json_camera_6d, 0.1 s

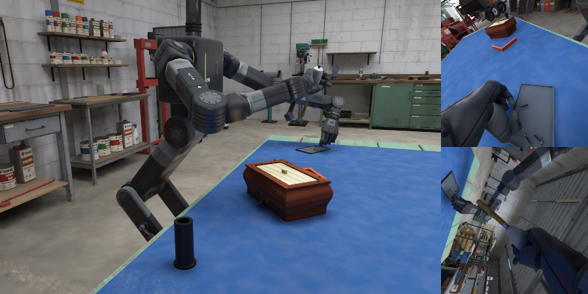R 385 -215 1194, 95 3 30, -25 -50 83, 0, tips 18 67 115, 20 78 126, 4 42 122, -12 59 120, -28 65 108. L 481 -6 1592, -23 92 33, 29 -26 92, 3, tips 17 -34 106, 18 -60 108, 7 -44 74, -10 -40 66, -21 -39 59. Base. Camera 401, -1 -97 -24
{"right": {"position": [0.385, -0.215, 1.194], "rotation": [-0.170, 0.868, 0.467, -0.246, -0.496, 0.833], "gripper": 0.000, "thumb": [0.018, 0.067, 0.115], "index": [0.020, 0.078, 0.126], "middle": [0.004, 0.042, 0.122], "ring": [-0.012, 0.059, 0.120], "little": [-0.028, 0.065, 0.108]}, "left": {"position": [0.481, -0.006, 1.592], "rotation": [-0.930, -0.306, 0.201, 0.286, -0.261, 0.922], "gripper": 0.003, "thumb": [0.017, -0.034, 0.106], "index": [0.018, -0.060, 0.108], "middle": [0.007, -0.044, 0.074], "ring": [-0.010, -0.040, 0.066], "little": [-0.021, -0.039, 0.059]}, "base": [0.000, 0.000, 0.000]}

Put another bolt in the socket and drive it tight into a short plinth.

{"right": {"position": [0.385, -0.215, 1.194], "rotation": [-0.176, 0.867, 0.466, -0.244, -0.497, 0.833], "gripper": 0.000, "thumb": [0.020, 0.085, 0.103], "index": [0.020, 0.073, 0.126], "middle": [0.005, 0.035, 0.118], "ring": [-0.012, 0.060, 0.120], "little": [-0.028, 0.065, 0.108]}, "left": {"position": [0.481, -0.006, 1.592], "rotation": [-0.931, -0.306, 0.201, 0.285, -0.261, 0.922], "gripper": 0.003, "thumb": [0.017, -0.034, 0.106], "index": [0.017, -0.060, 0.108], "middle": [0.007, -0.044, 0.074], "ring": [-0.010, -0.040, 0.066], "little": [-0.021, -0.039, 0.060]}, "base": [0.000, 0.000, 0.000]}
